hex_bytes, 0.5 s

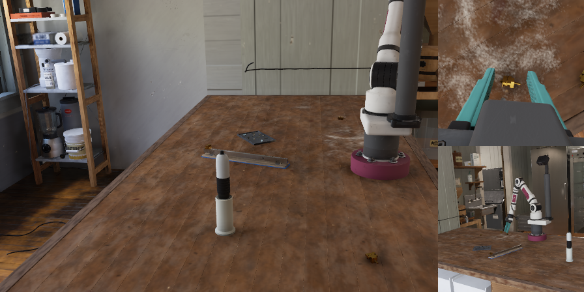R 555 471 1627, -26 93 26, 72 0 69, 47. Camera 516, -1 31 95, 100 4 0

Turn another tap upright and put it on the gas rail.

7217FD8237CF7DA8906A0
